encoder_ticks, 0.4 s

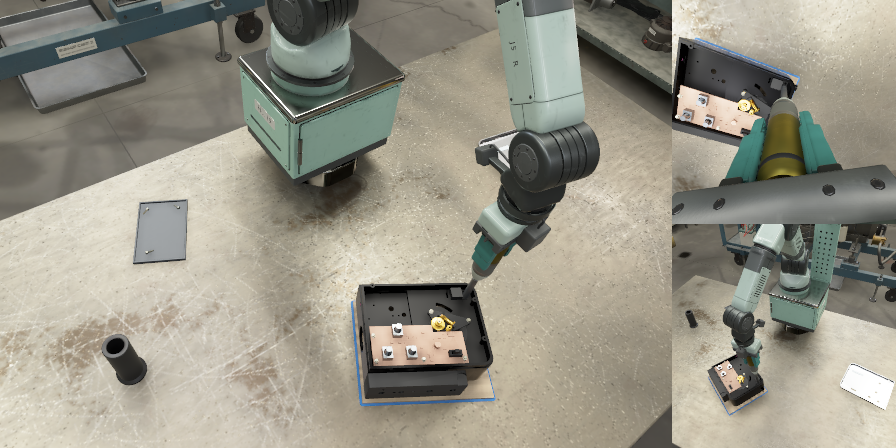R joints -12 37 -16 102 18 46 -14, 478 -13 216, -4 6 -100, 0 100 6, 34. Camera 662 -489 829, -46 40 -80, 57 82 8
1914,2466,1871,3212,2254,2573,1890,34

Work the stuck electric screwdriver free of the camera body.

1910,2481,1867,3186,2247,2600,1901,24
